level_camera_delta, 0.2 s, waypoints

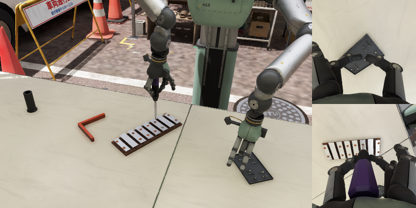R 5 628 1037, -6 99 11, 77 -3 64, 21, tips 0 -21 144, 23 77 145, 0 18 145, -23 78 145. L 333 757 814, -6 100 3, 51 0 86, 6, tips 0 12 128, 23 -103 129, 0 -11 131, -23 -97 134. Base. Camera 808, 0 56 83, 100 -1 0

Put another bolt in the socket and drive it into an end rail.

R498507500501500500485t500524489i500500500m500465480r500500500 L499501500500500499501t500500500i500500500m500501500r500496496 B500500500
